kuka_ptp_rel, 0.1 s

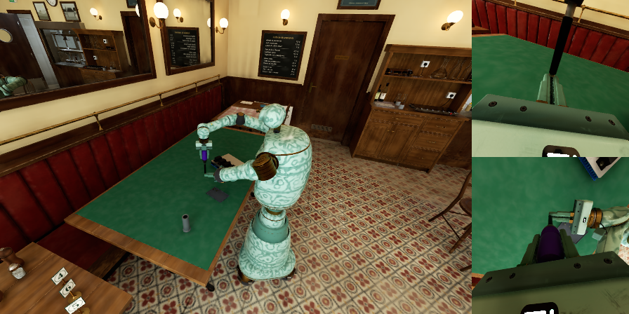R joints 108 3 -105 64 -103 98 -91, 549 -1 254, 0 0 -100, -87 -50 0, 37. L joints 67 -7 -121 70 36 -126 -11, 543 -2 95, 96 26 -10, 26 -97 0, 4. Torso joints 329. Base. Camera -81 1052 996, 30 -80 -52, -93 -37 4

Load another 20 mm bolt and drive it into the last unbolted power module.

R: GRIP(27.3)
L: PTP_REL {A1 0.19, A2 0.11, A3 0.01, A4 0.36, A5 0.27, A6 -0.28, A7 0.13}
L: GRIP(0.1)
